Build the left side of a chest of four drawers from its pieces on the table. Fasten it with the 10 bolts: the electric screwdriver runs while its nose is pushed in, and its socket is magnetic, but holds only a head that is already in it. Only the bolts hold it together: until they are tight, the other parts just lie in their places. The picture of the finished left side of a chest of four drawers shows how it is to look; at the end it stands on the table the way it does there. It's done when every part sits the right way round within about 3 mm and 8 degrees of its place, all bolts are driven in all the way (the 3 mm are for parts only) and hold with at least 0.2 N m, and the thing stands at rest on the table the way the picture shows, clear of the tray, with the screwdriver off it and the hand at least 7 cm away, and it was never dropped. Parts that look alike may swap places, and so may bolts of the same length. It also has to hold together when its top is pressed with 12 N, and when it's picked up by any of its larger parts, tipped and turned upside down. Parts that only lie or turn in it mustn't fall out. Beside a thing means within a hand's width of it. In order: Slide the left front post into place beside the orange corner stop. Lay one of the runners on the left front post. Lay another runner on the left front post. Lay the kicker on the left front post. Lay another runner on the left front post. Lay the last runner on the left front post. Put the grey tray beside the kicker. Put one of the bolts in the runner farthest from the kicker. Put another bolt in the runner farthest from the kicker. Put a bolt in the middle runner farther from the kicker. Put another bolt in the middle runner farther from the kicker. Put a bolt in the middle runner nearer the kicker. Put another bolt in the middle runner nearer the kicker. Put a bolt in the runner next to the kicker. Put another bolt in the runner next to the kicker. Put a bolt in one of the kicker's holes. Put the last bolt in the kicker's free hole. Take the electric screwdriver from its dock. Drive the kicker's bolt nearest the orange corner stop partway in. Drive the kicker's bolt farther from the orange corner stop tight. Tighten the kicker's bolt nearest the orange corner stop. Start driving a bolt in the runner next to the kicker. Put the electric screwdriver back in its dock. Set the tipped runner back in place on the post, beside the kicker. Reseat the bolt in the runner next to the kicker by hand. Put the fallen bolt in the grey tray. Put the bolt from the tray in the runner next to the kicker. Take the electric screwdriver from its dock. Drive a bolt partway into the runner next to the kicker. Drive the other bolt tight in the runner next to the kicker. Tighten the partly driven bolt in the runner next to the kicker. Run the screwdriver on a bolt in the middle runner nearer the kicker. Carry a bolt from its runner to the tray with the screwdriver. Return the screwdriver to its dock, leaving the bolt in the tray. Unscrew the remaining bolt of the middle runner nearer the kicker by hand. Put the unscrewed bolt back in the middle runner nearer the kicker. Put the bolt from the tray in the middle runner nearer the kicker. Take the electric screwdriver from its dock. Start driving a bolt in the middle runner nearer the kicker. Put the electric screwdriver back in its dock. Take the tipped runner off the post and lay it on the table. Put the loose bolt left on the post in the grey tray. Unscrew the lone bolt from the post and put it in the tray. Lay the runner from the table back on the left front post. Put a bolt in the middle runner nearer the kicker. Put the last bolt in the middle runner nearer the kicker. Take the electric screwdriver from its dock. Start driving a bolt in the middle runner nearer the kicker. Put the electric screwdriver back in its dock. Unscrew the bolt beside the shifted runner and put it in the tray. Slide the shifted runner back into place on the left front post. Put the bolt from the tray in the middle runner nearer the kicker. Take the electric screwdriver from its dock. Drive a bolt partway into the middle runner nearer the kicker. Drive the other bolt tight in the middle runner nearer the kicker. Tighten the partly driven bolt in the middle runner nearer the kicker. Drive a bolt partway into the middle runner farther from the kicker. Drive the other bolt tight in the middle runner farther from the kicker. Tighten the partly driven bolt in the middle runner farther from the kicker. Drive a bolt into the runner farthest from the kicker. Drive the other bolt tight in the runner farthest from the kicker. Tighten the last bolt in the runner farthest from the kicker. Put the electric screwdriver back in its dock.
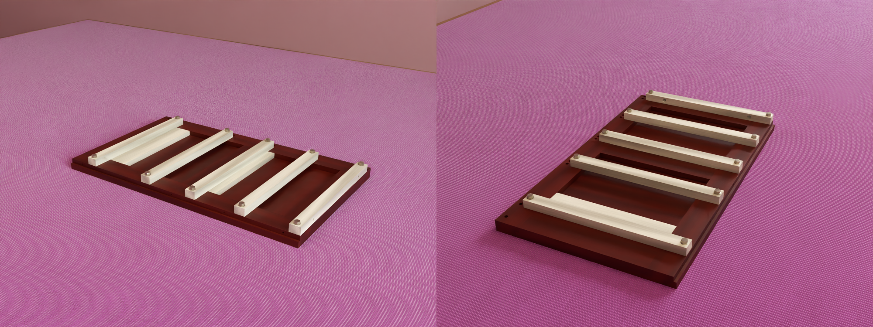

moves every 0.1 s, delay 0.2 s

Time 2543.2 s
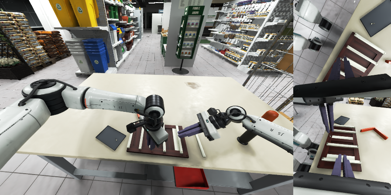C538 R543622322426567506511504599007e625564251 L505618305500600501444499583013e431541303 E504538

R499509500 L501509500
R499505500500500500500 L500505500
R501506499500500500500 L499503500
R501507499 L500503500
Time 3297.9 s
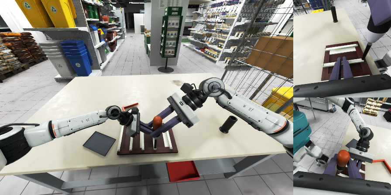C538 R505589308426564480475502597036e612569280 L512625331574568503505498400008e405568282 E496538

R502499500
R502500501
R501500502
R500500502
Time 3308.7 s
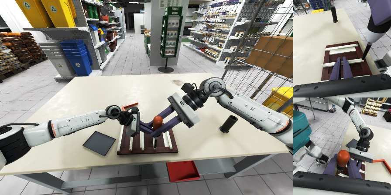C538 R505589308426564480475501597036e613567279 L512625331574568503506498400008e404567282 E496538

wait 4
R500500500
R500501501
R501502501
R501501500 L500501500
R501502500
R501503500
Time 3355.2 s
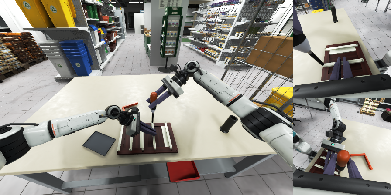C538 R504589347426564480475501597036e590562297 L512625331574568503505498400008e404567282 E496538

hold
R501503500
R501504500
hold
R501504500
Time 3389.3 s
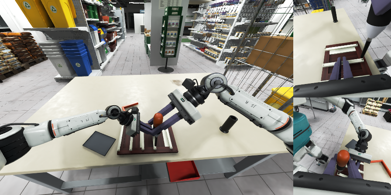C538 R505586308426565480475501597036e612567281 L512625331574568503505498400008e404567282 E496538

R501502500
hold
R500500500
hold
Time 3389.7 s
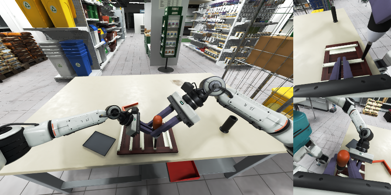C538 R505588308426564480475501597036e613568280 L512625331574568503505498400008e404567282 E496538

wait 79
R501501500
R501503500
hold
R499501500
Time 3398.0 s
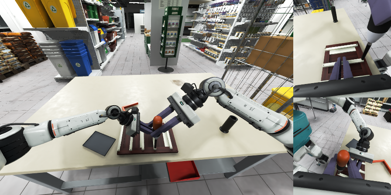C538 R505589308426564480475501597036e613568280 L512625331574568503505498400008e404567282 E496538

R500500500
hold
hold
R502500500
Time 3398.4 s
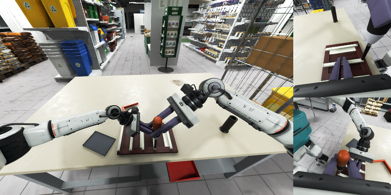C538 R505589308426564480475501597036e613568280 L512625331574568503506498400008e404567282 E496538

hold
R501500501
hold
R500500502
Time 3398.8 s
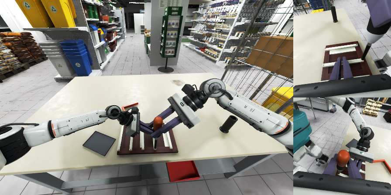C538 R506589308426564480475501597036e613569279 L512625331574568503506498400008e404567282 E496538

R500500501
R499500501
R499500500
R500499499
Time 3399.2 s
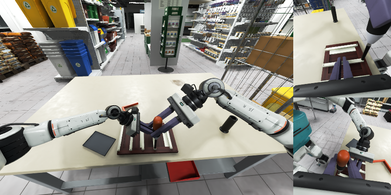C538 R505590308426564480475501597036e613569279 L512625331574568503506498400008e404567282 E496538

Re503496498
R501498499
hold
R502498500
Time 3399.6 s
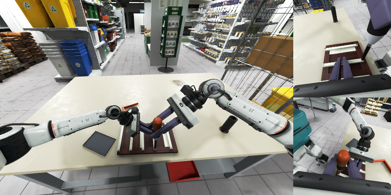C538 R505590308426564480475501597036e613568279 L512625331574568503505498400008e404568282 E496538

R502498501
R502499502
R501500502
R500500502
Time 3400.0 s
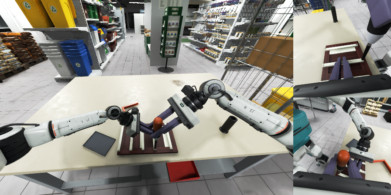C538 R506590308426564480475501597036e613568279 L512625331574568503505498400008e405568282 E496538

R499500501
R499500500
hold
R500499499
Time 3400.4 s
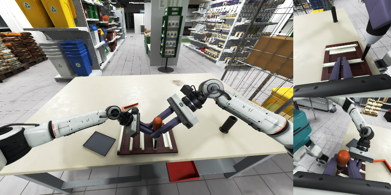C538 R505591308426564480475502597036e613569279 L512625331574568503506498400008e405568282 E496538

hold
R501499500
hold
R501499501
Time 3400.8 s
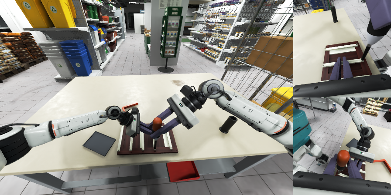C538 R505591308426565480475501597036e613568279 L512625331574568503506498400008e405568282 E496538

hold
R501499500500500500500
hold
hold
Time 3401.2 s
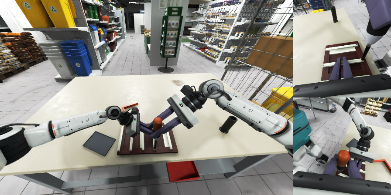C538 R505591308426564480475501597036e613569279 L512625331574568503506498400008e405568282 E496538

hold
hold
hold
hold
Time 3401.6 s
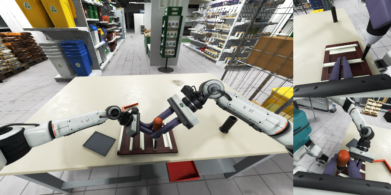C538 R505591308426564480475501597036e613569279 L512625331574568503506498400008e405568282 E496538

hold
hold
hold
hold
hold
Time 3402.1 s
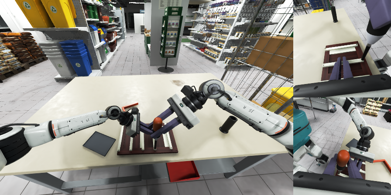C538 R505591308426564480475501597036e613569279 L512625331574568503506498400008e405568282 E496538

hold
hold
hold
hold
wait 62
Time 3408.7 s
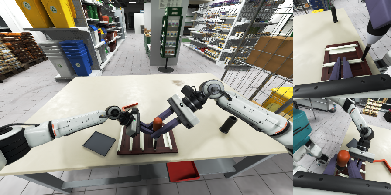C538 R505591308426564480475501597036e613569279 L512625331574568503506498400008e405568282 E496538

hold
hold
hold
hold
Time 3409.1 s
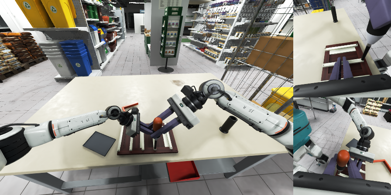C538 R505591308426564480475501597036e613569279 L512625331574568503506498400008e405568282 E496538

hold
hold
hold
hold
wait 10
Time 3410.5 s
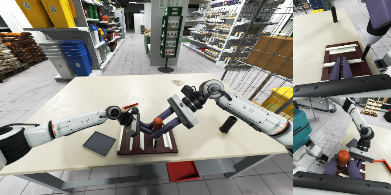C538 R505591308426564480475501597036e613569279 L512625331574568503506498400008e405568282 E496538

hold
hold
hold
hold
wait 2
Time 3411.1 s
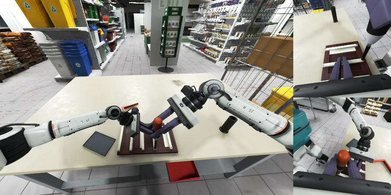C538 R505591308426564480475501597036e613569279 L512625331574568503506498400008e405568282 E496538

R500500500
R500501500
R501503501
hold
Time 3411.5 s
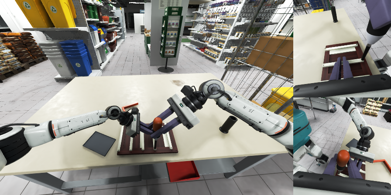C538 R505591308426564480475501597036e613569279 L512625331574568503506498400008e405568282 E496538

R501504500
R500504500
R501505500
R501505501
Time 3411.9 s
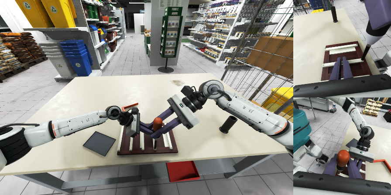C538 R505591308426564480475501597036e613569279 L512626331574568503506498400008e405568282 E496538

R501505501
hold
hold
R501505500
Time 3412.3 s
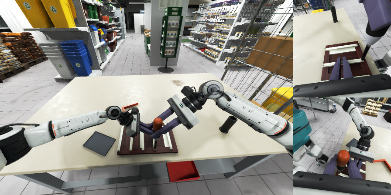C538 R506591308426564480475501597036e613569279 L512626331574568503506498400008e405568283 E496538

hold
hold
hold
R500505501
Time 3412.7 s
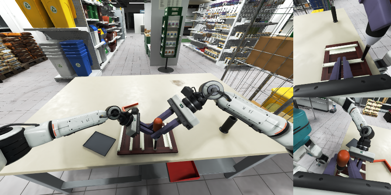C538 R506592308426564480475501597036e613569279 L512626331574568503506498400008e405568283 E496538

hold
hold
hold
hold
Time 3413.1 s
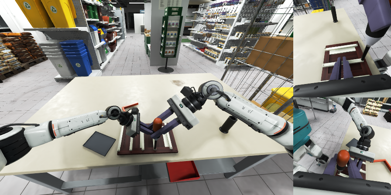C538 R505592308426564480475501597036e613569279 L512626331574568503506498400008e405568283 E496538

hold
R501505500
hold
hold
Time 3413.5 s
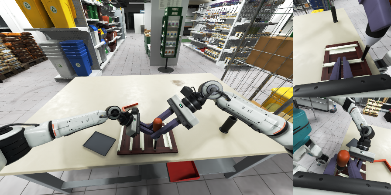C538 R505592308426564480475501597036e613569279 L512625331574568503506498400008e405568283 E496538

hold
hold
hold
hold
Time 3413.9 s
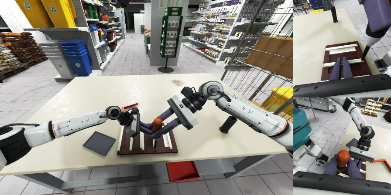C538 R506592308426564480475501597036e613569279 L512626331574568503506498400008e405568283 E496538

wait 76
R500503500 L500502500
R499501500 L500503500
R500499500
R500498500
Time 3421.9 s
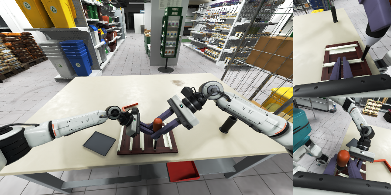C538 R506592308426564480475501597036e613569279 L512626331574568503506498400008e405568283 E496538

R500497500
R500494500
R500490500
R501487500
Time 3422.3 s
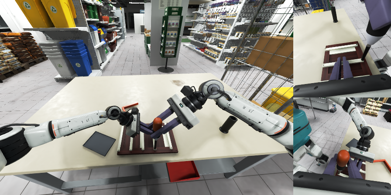C538 R505591308426564480475501597036e613569279 L512625331574567503506498400008e405568282 E496538

R501488500 L500502500
R500488501
hold
R500498500
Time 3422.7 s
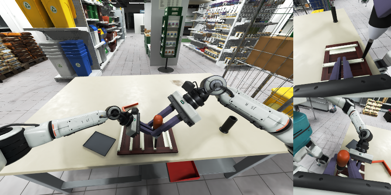C538 R506586308426564480475501597036e613567280 L512625331574568503506498400008e405568282 E496538

hold
R501499500
hold
hold
hold
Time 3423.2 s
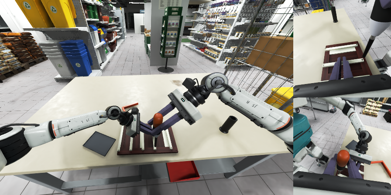C538 R505585308426564480475501597036e613566281 L512625331574568503506498400008e405568282 E496538

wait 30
L500500500
R507499501 L500493499
R517499502 L501484499
R528499501 L512481501
R536500500 L526486502
R537500501 L538496502
